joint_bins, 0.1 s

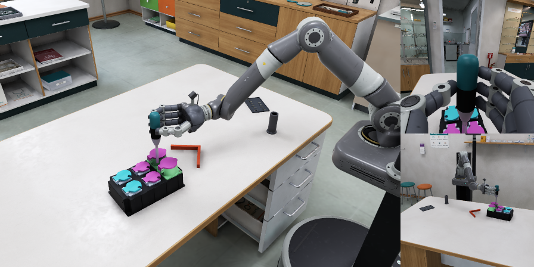R joints -24 46 11 97 112 68 -87, 629 571 265, 31 95 0, 95 -31 0, 30, tips 0 -28 175, 30 25 178, 0 25 178, -30 25 178. Torso joints 680. Base. Camera -129 1197 915, 55 -61 -57, -74 -67 1

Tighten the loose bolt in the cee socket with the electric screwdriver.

128 125 128 130 128 128 128 25 128 128 128 128 128 128 128 128 128 128 128 128 128 128 128 128
